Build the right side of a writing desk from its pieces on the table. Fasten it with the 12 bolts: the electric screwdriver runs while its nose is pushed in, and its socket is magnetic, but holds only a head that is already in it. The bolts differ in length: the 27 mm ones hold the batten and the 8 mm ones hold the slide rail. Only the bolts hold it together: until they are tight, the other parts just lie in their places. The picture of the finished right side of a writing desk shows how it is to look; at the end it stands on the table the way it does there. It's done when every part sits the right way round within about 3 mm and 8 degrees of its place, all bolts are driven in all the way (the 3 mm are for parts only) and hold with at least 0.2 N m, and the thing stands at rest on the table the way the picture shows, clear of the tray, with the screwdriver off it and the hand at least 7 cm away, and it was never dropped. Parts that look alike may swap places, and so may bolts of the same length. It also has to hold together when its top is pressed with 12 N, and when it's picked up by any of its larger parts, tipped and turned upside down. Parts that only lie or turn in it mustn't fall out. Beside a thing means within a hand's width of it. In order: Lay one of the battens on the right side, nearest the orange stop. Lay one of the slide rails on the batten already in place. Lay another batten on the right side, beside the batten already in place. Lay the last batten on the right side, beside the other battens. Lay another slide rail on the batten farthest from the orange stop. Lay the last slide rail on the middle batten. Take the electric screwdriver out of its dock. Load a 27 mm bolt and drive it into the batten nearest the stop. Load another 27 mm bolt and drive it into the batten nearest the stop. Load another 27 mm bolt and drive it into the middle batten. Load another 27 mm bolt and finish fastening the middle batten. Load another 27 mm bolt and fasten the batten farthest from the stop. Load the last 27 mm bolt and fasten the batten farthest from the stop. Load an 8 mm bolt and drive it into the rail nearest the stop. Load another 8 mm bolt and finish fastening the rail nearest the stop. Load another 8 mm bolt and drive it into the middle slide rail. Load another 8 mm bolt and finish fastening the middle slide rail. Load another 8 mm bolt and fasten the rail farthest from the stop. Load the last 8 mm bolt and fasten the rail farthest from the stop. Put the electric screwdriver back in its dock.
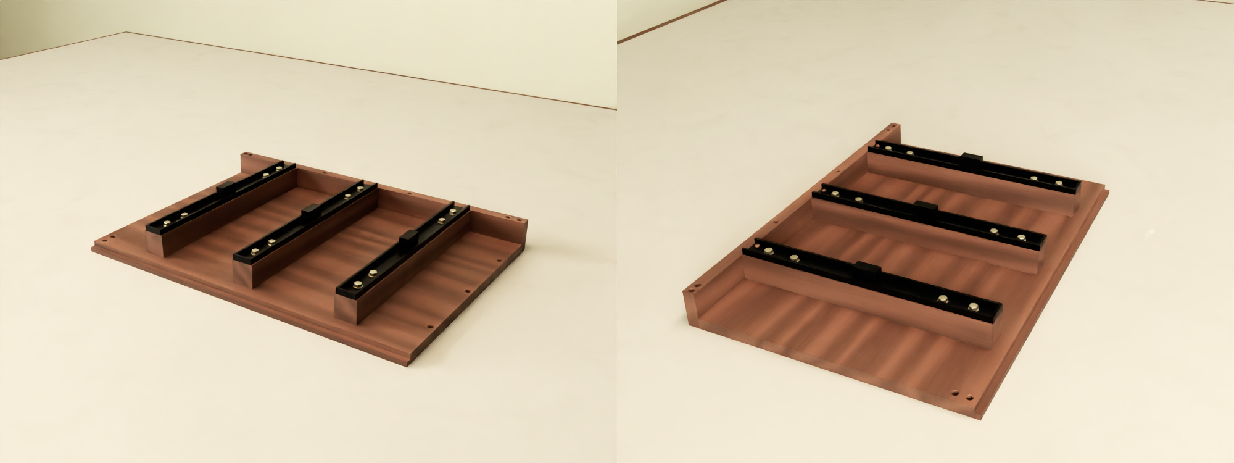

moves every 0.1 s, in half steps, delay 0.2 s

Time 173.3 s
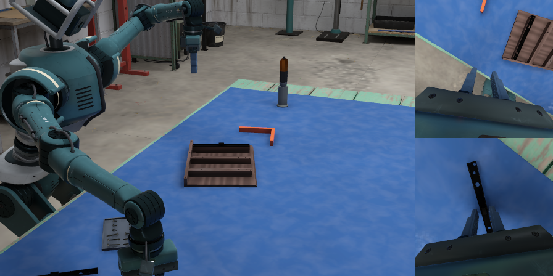C521 R470682486500600502406501466026e418619540 L489623730499600497495497400032e440585784

hold
R500500500500500500474
hold
hold
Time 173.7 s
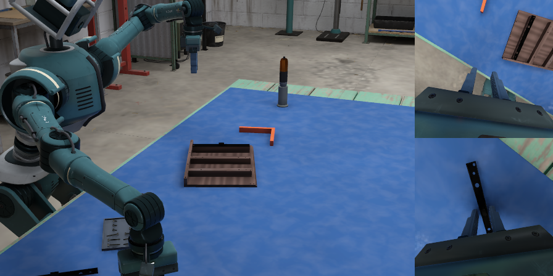C521 R470682486500600502406501466026e418619540 L489623730499600497495497400032e440585784

hold
hold
hold
hold
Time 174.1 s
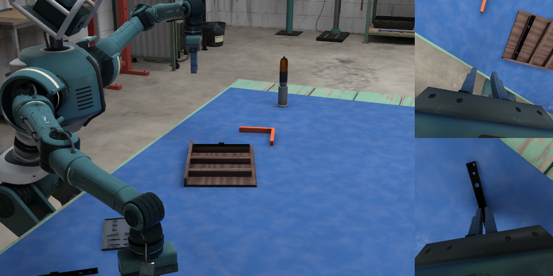C521 R470682486500600502406501466007e418619540 L489623730499600497495497400032e440585784

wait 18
R500492500
R500482502
R500468500
R500458502
R504456513500496500500
R507460529500492500500
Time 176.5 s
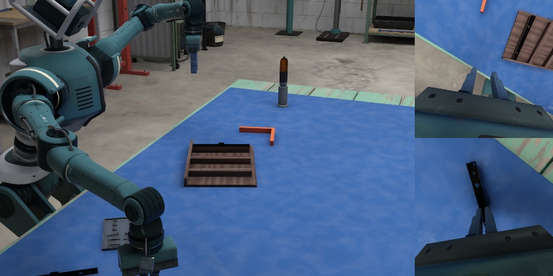C521 R470679486500600502406501466007e417617539 L489623730499600497495497400032e440585784

R512472555500488500500
R519484576500484500500
R524490591502480500500
R527492599502478500500e485490495
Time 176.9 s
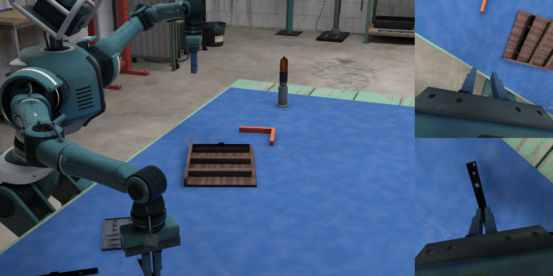C521 R472670493500600502408501461007e410613536 L489623730499600497495497400032e440585784

R526492601502478502500
R524494601502478502500
R522498602502478500500
R521496598502478500500
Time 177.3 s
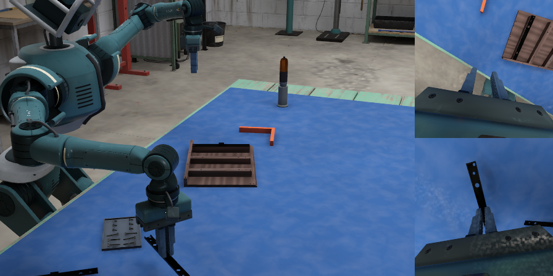C521 R478668514499600502415500447007e405611534 L489623730499600497495497400032e440584784

R525496595500478500500
R527496597500478500500e528492511
R525496599502478500500 Le497504496
R523494597502478500500e537494516
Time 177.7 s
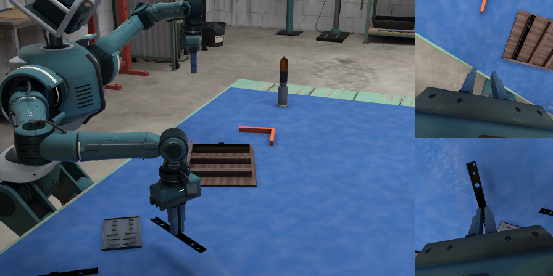C521 R483667536499600502426500433007e408612535 L489623730499600497495497400032e440584784

R523494597500478500500 Le497510496
R525490595500478500500e545488523
R525498597500478502500 Le497508496
R527494597500480500500e550490532
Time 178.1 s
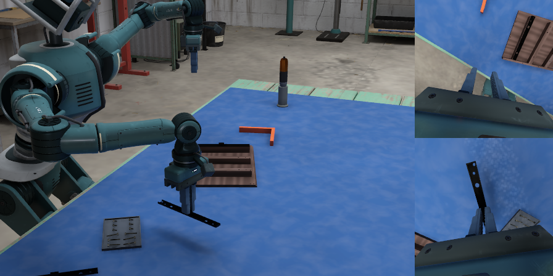C521 R489666557499600502438501421007e416611539 L489623730500600497495497400032e440584785

R523496597500478500500 Le497508496
R523488599502478498500e552488540
R519494600502478500500 Le497508496
R522490604502478500500e556488551
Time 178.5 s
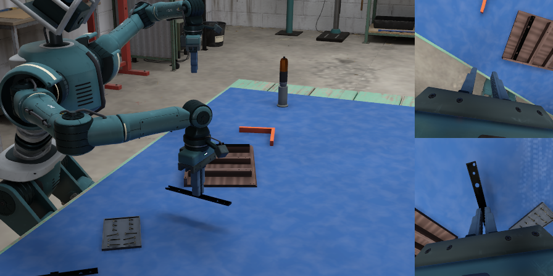C521 R494665579498600501453500412007e428610546 L489623730500600497495497400032e440584785

R524496601500478500500
R528492601500478500500
R525498597500478500500
R523494597500478500500
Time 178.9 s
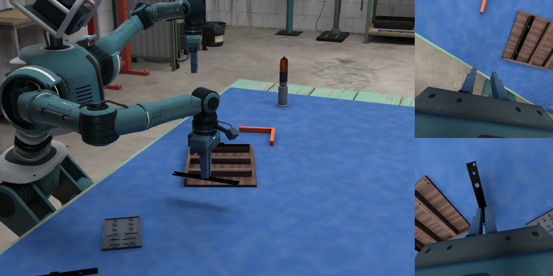C521 R500663602498600501468501405007e440608557 L489623730500600497495497400032e440584784

R523494597500478498500
R523496596502480498500
R521498586502482500500
R518500570500484500500
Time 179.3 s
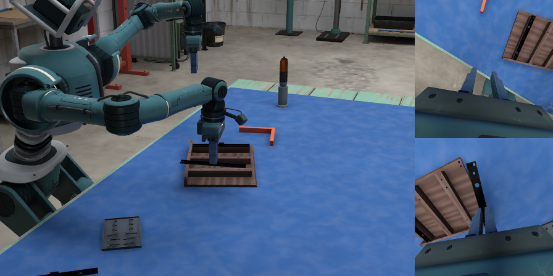C521 R505662624497600500485500401007e451608573 L489623730499600497495497400032e440584784

R512506547500488498500
R508512525
R505512507502498500500
R502508500
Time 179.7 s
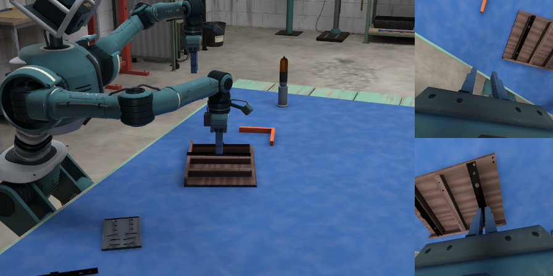C521 R509663639498600500497500400007e456608586 L489623730499600497495497400032e440584784

hold
hold
hold
hold
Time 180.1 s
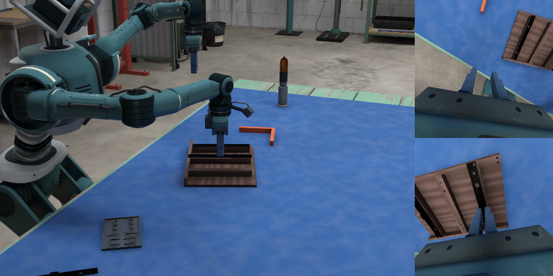C521 R510665640498600501498501400007e457609587 L489623730499600497495497400032e440584784

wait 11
R500504500
R500512500498500500500
R500524500
R502536500
R504540499
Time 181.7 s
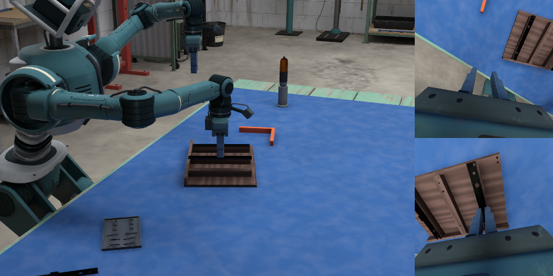C521 R510666640498600500498500400007e457610587 L489623730499600497495497400032e440584784

R502530500
R500518500
R500512500
R500508498
